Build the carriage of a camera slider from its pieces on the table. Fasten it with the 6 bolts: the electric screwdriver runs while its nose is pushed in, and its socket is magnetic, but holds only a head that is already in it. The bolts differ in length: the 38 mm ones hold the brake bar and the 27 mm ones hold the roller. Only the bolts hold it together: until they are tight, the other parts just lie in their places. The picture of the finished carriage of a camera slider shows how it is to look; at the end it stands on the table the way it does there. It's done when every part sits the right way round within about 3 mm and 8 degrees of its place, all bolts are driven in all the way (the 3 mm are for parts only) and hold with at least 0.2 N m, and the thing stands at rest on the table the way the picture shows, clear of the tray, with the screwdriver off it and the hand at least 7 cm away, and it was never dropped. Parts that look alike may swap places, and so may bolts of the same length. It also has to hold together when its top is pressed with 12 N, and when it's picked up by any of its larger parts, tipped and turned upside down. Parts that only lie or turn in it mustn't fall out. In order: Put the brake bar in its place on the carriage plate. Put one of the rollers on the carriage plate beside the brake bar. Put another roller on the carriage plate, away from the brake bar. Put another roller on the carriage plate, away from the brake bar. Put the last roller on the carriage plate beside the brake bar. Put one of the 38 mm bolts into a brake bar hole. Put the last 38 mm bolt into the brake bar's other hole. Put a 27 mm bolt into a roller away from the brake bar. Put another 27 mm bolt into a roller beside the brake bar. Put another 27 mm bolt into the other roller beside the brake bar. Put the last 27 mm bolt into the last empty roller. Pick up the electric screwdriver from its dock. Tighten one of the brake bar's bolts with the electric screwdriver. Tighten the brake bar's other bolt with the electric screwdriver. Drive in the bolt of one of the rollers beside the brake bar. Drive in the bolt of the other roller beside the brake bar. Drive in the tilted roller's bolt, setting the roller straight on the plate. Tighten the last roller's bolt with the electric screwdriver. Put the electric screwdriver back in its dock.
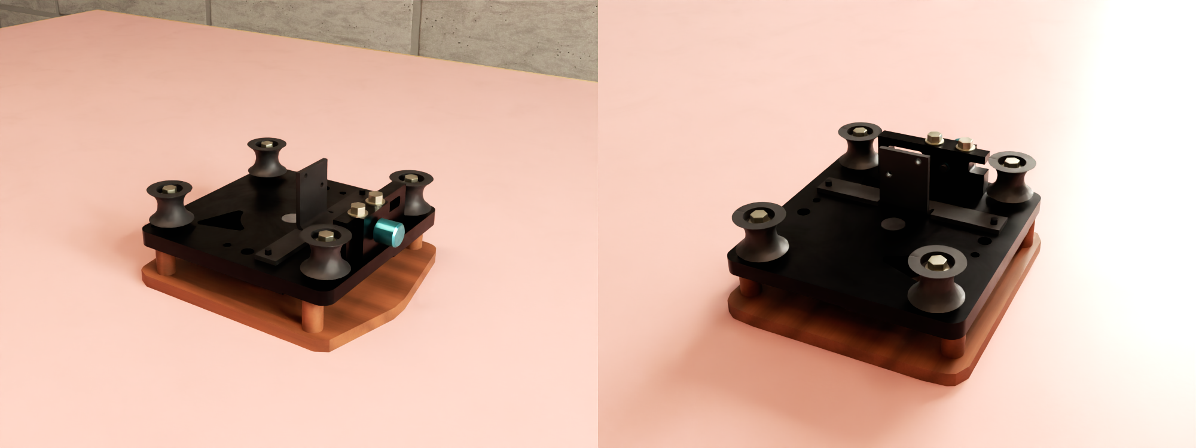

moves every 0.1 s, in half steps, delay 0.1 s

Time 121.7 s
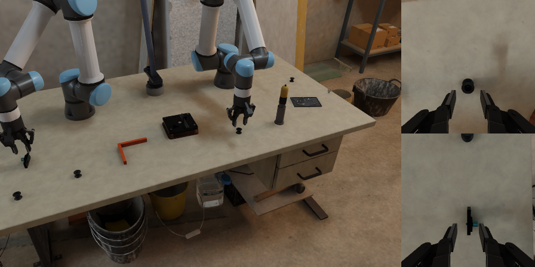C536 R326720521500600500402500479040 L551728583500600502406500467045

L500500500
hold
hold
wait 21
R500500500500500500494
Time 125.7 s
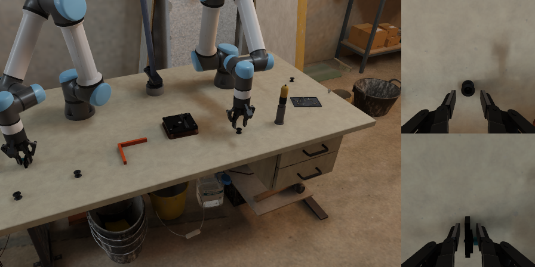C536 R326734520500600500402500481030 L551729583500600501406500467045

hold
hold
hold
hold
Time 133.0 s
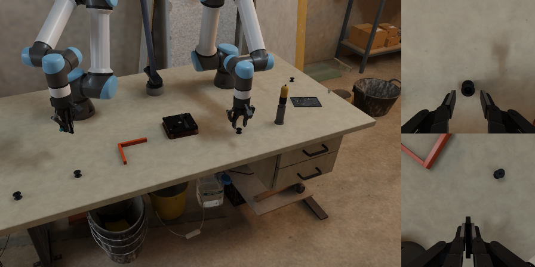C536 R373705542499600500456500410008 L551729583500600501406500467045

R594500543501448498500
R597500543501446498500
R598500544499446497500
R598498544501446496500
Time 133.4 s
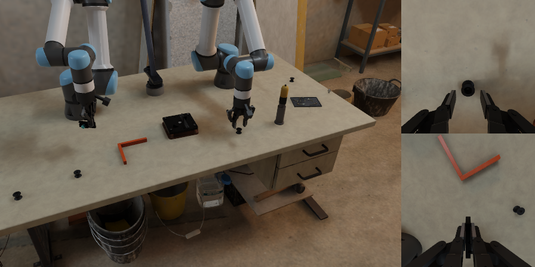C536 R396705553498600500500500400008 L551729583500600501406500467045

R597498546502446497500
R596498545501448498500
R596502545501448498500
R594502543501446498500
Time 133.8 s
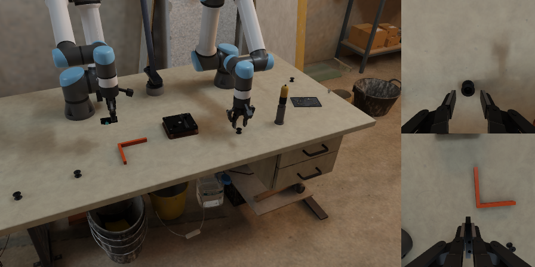C536 R417705562498600500539501408008 L551729583500600501406500467045

R592500542502446497500
R592498539501448496500
R592500542499448497500
R592500542501446498500
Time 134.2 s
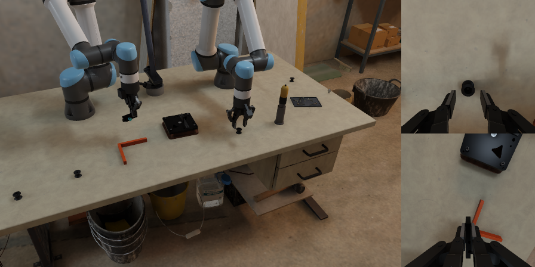C536 R437705572499600499572501431008 L551729583500600501406500467045

R597500543502446497500
R597500543502448497500
R596500545501448498500
R597500543501446498500
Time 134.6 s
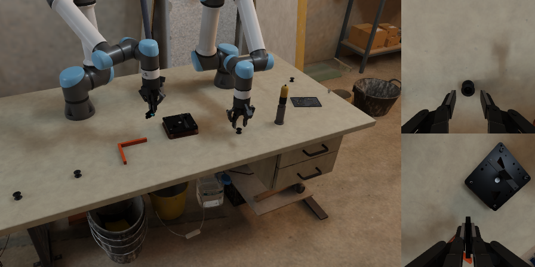C536 R455705580499600500592501460008 L551729583500600501406500467045

R597502543499446497500
R597506543501448496500
R597510543502448497500
R594518541501448498500
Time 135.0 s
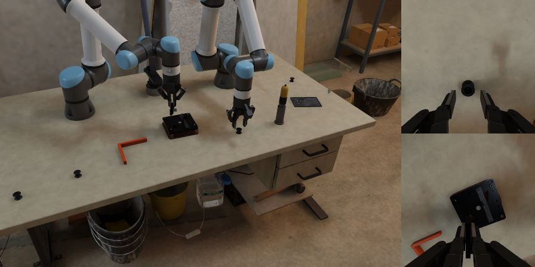C536 R476706590499600500600501499008 L551729583500600501406500467045

R585530539501452498500
R566554531501464498500
R546566522499476497500
R523558509
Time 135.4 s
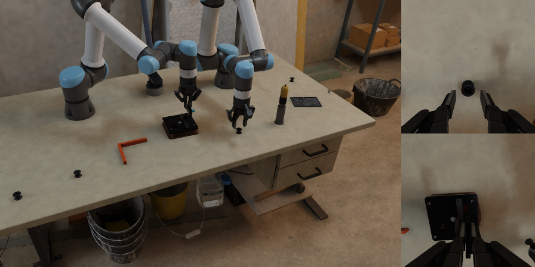C536 R491714598498600500595502530008 L551729583500600501406500467045

R507538500
R501520498501500498500
hold
hold
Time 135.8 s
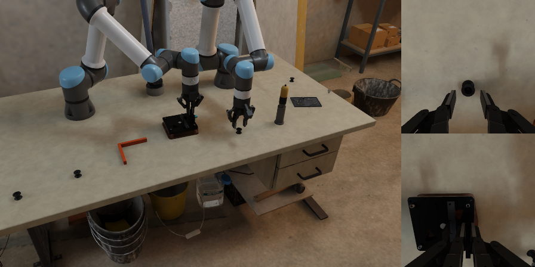C536 R493721598500600500594500533008 L551729583500600501406500467045

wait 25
R499504504
R500508507499498497500
R498510506
R499508504
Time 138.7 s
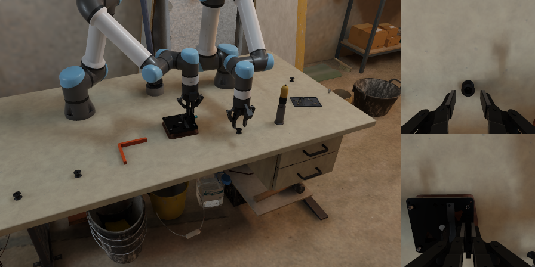C536 R493723599501600500594500534008 L551729583500600501406500467045

hold
hold
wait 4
R498504499
R498508499501498503500
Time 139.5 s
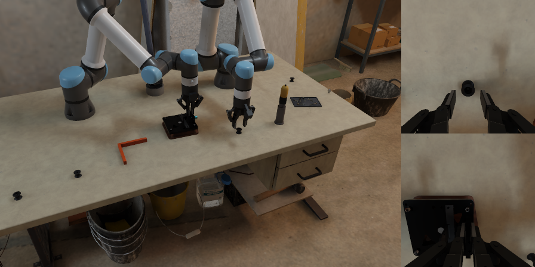C536 R493723599501600500594499534008 L551729583500600501406500467045

R497512501
R500512500
R500510500
R500502500
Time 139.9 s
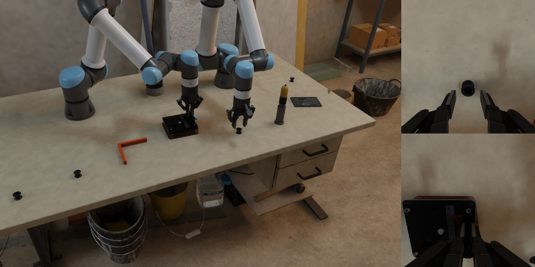C536 R493724599500600500594500535008 L551729583500600501406500467045

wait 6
R500504500
R500510500
R500514500
R500514500500502500500
R500512500500504500500
R502510501500506500500
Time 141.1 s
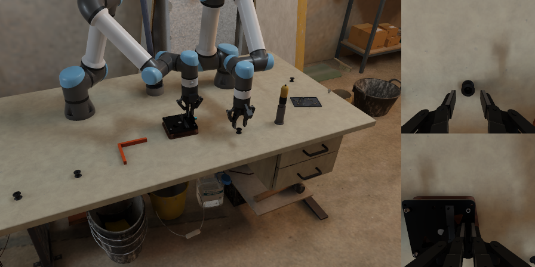C536 R493725599500600500594500534008 L551729583500600501406500467045

hold
hold
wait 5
R502510501500504500514
R500508500500504500506
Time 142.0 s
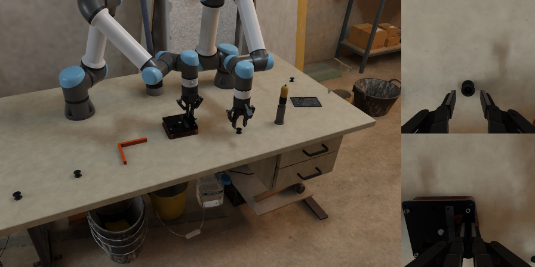C536 R493725599500600500594501533008 L551729583500600501406500467045

R500506500
R500498500
hold
hold
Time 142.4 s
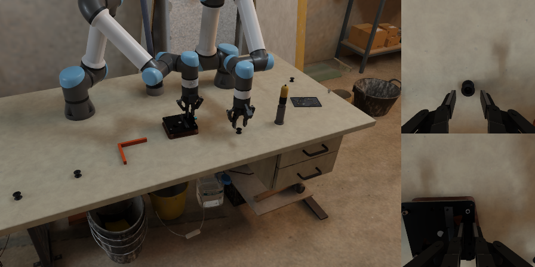C536 R493725599500600500595501531015 L551729583500600501406500467045

hold
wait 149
L500504500500500500496
L500520500
L500534500
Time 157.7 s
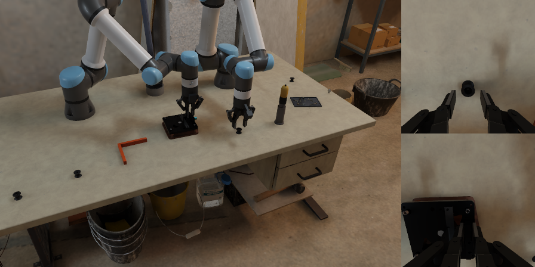C536 R493725600500600500595501531015 L551730583500600501406500467040

L500536500
L500526500
L500514500
L500504500
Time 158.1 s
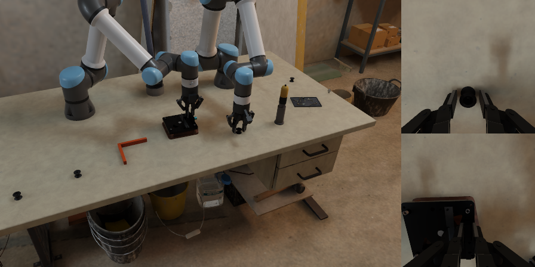C536 R493725600500600500595501531015 L551737583500600501406500467041

hold
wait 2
L500500500500500500460
hold
L500502500
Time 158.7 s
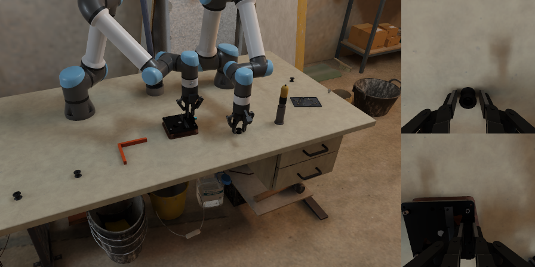C536 R493725599500600500595501531015 L551737583500600501406500467038

hold
hold
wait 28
R498482499 L499484502
R495460497500500500504 L494462501
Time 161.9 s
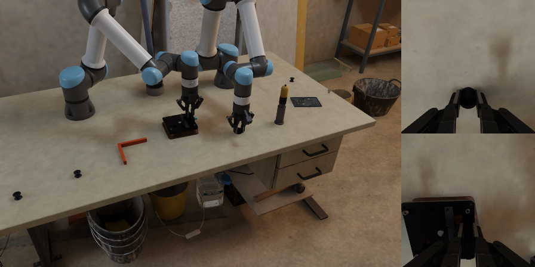C536 R492724599499600500595501531015 L551736583500600501406500467026

R476452478501506498500 L470448498
R452456457500514500506 L441446498
R432472441500518500500 L419454497
R423488432500520500505 L403466496
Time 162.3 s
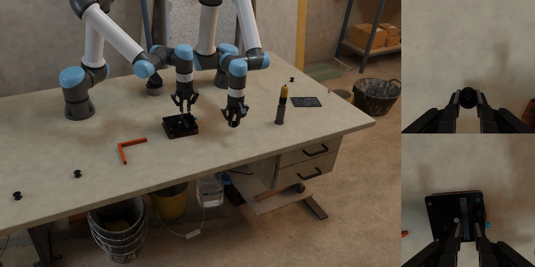C536 R485715593500600500597500525023 L542726583501600501406501467026

R421500428501520503500 L396476496
R423502429501520503505 L396476496
R421504431499522502500 L397476497501498503500
R420504432499522502505 L399478498
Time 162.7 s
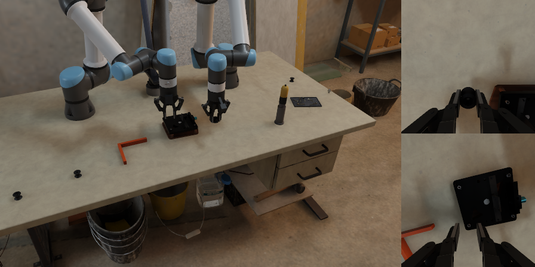C536 R468715578500600500600500510033 L520720582501600501406501467026

R422502434499522502500 L408492499
R421502435499520502503 L418508499
R419504434499520502500 L444524500
R419506434499522502503 L477532498
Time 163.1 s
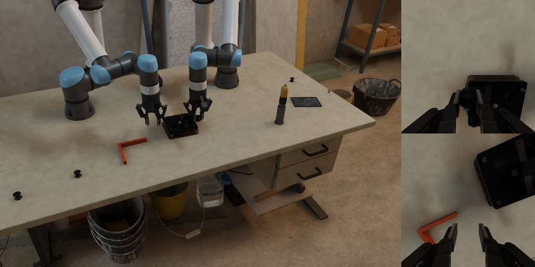C536 R451715563501600500600499494040 L501719582501600501406501466026

R419506434499522502500 L496526499
R421506435499520502500
R420506432499520502500 L500500500498500499500
R420506432499522502500
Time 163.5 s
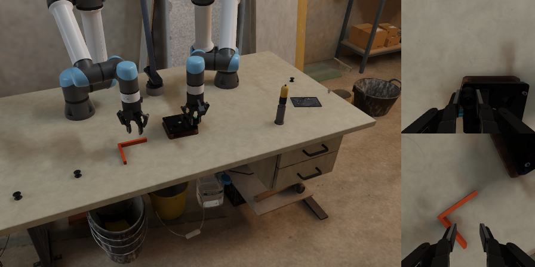C536 R433717549501600500597499478042 L499723582500600501406500466026

R421506431499522502500
R424508430499520502505
R426512431499520502500
R426514431499522502496
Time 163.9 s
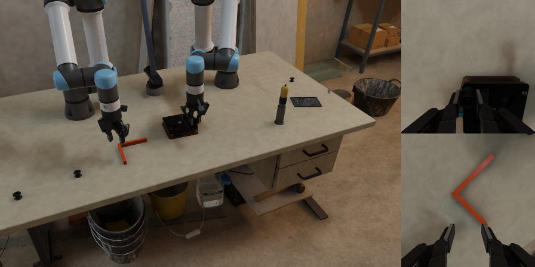C536 R416718534501600500593499462047 L499723582500600501406501466026

R424514430499522502500
R421514431499520502500
R420512432499520502500
R422510434499522502500
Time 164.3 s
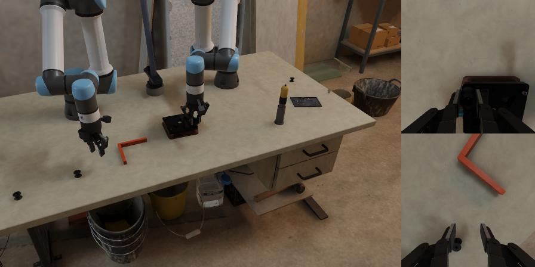C536 R397722518501600500584499446045 L499723582500600501406501466026

R428514435499520502500
R435524440499518502500
R455532459499512502500
R480534484
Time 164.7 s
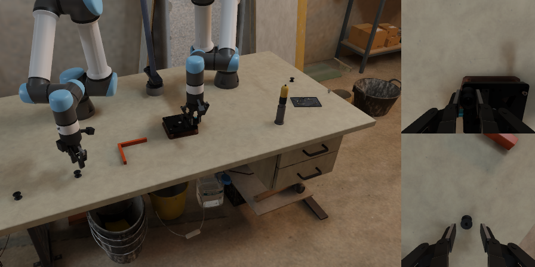C536 R384725506501600500577500436045 L499723582501600501406501466026

R496524495
R500510500499500502500
hold
hold
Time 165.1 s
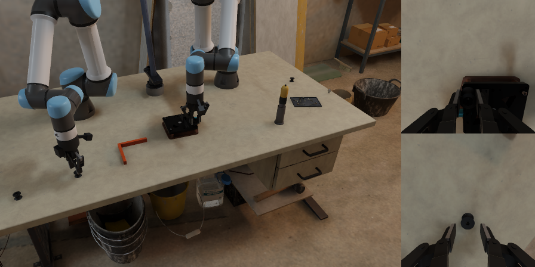C536 R383729505500600500577500436045 L499723582501600501406501466026

hold
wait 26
L499502502
L498504503
L498508506
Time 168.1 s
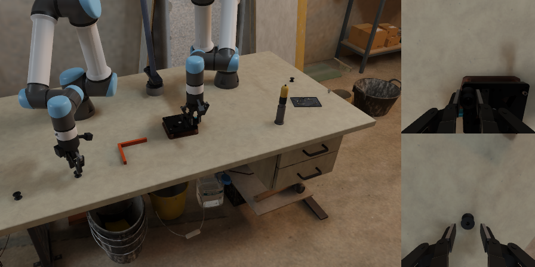C536 R383729505500600500577500436045 L499724582501600501406501466026

L498510506
L499510504
hold
hold
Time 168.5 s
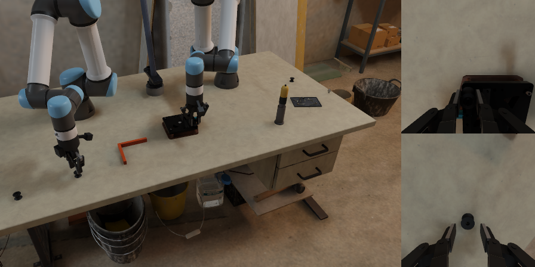C536 R383729505500600500577500436045 L499725583501600501406501466026

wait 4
L500504500
L500508500
L501510498
hold
hold
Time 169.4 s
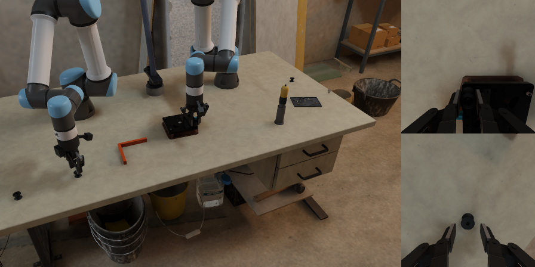C536 R383729505500600500577500436045 L499726583500600501406501466026

L502502501
L502504501
L501506503
L501508503
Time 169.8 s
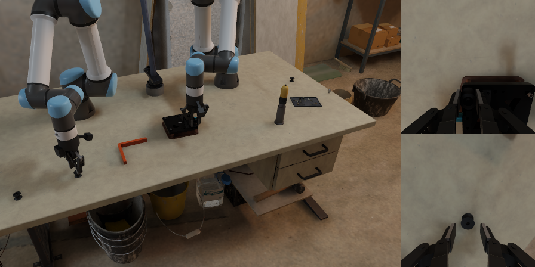C536 R383729505500600500577500436045 L499726583500600500406500466026

L498508503
hold
L497508501
L498510499
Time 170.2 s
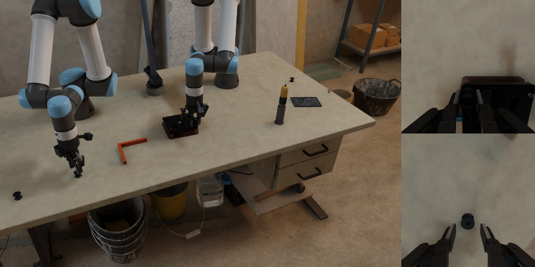C536 R383729505500600500577500436045 L499726583501600500406501466026

hold
L499510497
hold
hold
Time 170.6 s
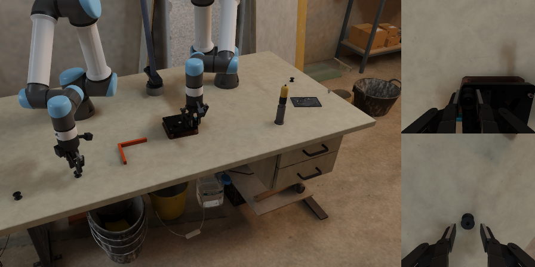C536 R383729505500600500577500436045 L499726583501600501406501466026

hold
hold
L498510499500500500514
L498506499500500500511
L500500500
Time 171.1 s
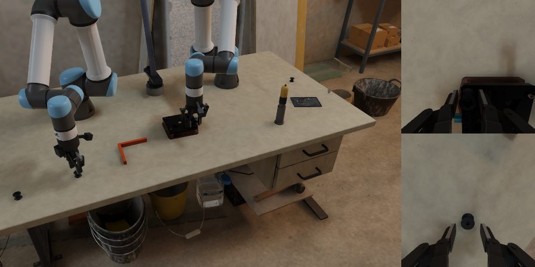C536 R383729505500600500577500436045 L498727582500600501406501466038

hold
L502498501
hold
hold
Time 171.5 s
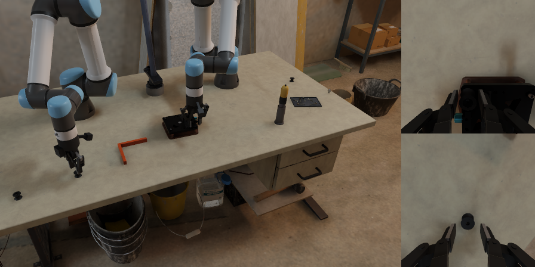C536 R383729505500600500577500436045 L499727583501600501406501466037

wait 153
R500502500500500500496
R502516501
R501530503
R501534503
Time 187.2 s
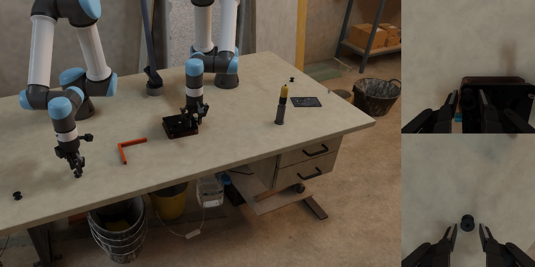C536 R383732505500600500577500436041 L499727582501600501406501466037

R500530500
R501518498
R500506500
hold
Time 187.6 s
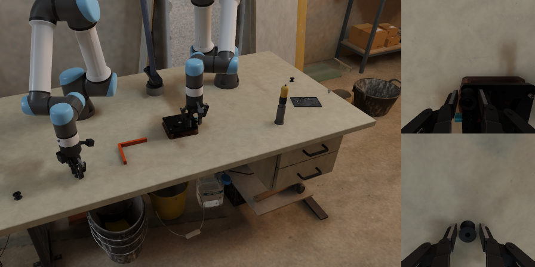C536 R383737505500600500577500436041 L499727583501600501406501466037

hold
hold
R500500500500500500460
hold
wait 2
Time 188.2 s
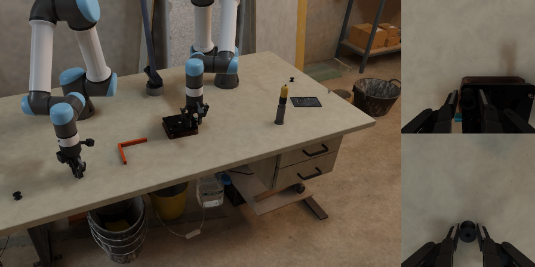C536 R383737505500600500577500436026 L499727583501600501406501466037

hold
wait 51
R502494501 L500494500
R503476502 L500476500
R513456506499500497500 L501456498501494506500
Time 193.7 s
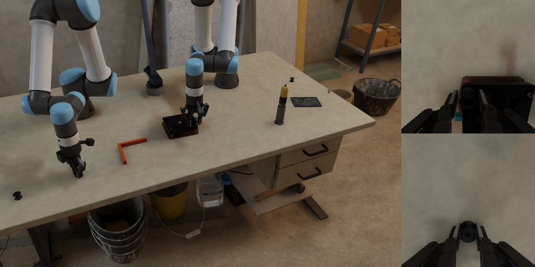C536 R383736506500600500577500436026 L499726583501600501406501466037

R537444516498500492500 L508440498507482522500
R560442529497500486500 L518434495511470537504
R573450539496500481500 L527440492516462547500
R581460544496500478500 L532452493522458552497
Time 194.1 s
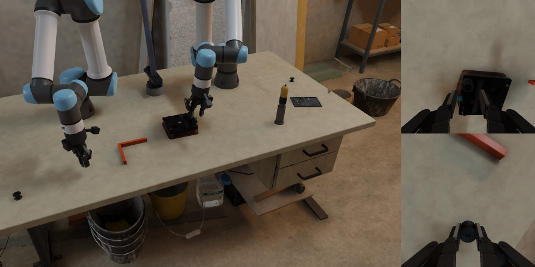C536 R393724510507600498576493436026 L501713582482598504414486451041

R587464546497500476500 L533462491528458554500
R589466547497500476500 L533464491533460554500
R589466547495500475500 L533464491538462553500
R588466544495500475500 L533462491541466553500
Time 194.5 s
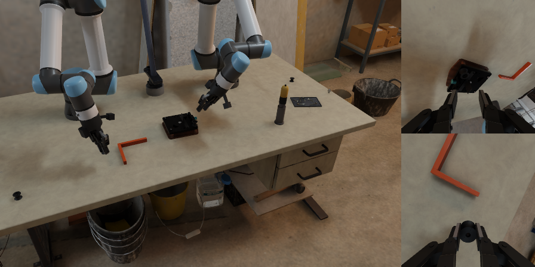C536 R412716521523597494574479436026 L508704580443582512443471423039

R589466544498498474500 L533462491545468551500
R589466547497498476500 L534462490548472550503
R589468547495500475500 L532462488550476551500
R590468543495500475500 L532464488552480551500
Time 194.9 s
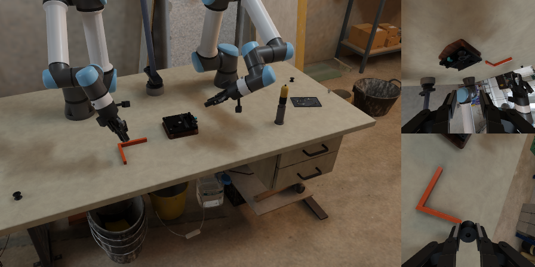C536 R433708532541591491568463437026 L516694578413546517474488404042

R591468544495500475500 L534464490555486550500
R592466547495500475500 L536462491557490552500
R593466545495500475500 L536462491557496552500
R594466543497498476500 L534464490555500550505
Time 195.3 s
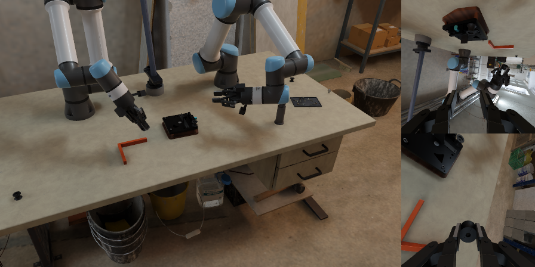C536 R451701540554583488562451438026 L522687576402510519483516403042

R593464548498498474500 L533466491552504548500
R592462549497500473500 L530470492548506543500
R592464547494500474500 L523478494537508535497
R592464547495498475500 L516486494523506526500
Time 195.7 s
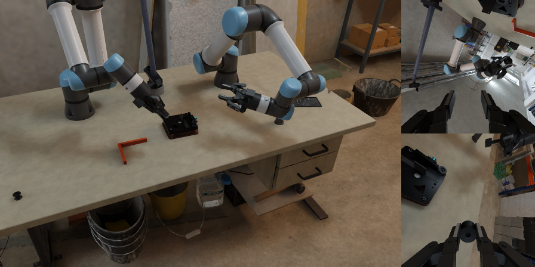C536 R473692552569571485551438440026 L529679574406471518470544415047

R590466546497498473500 L509494497
R587468543495500475500 L503498499504502505500
R588468544495500475500
R590466545495500475500
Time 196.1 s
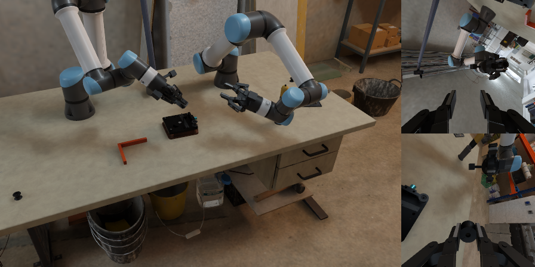C536 R490686560579560484541430442026 L530678574408465518466546418044

R588468549495498475500
R587468550495498475500
R585468547495500475500
R578472542496500478500
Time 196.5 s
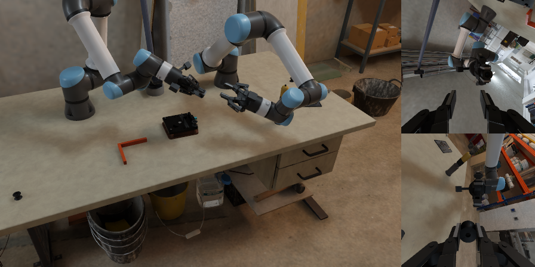C536 R509679571588545483529422445026 L530678574408465518466546418044

R559480531497500483500
R538488519497500486500
R519494508
hold
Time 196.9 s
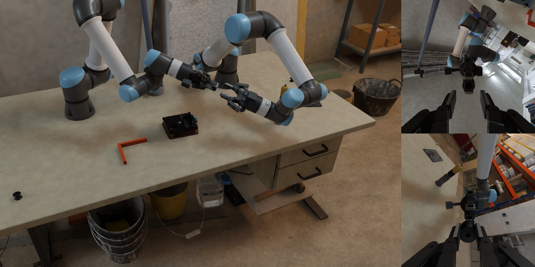C536 R520675577592535482520418446026 L530678574408465518466546418044

hold
hold
hold
R500500500
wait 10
L488498504
L475494507
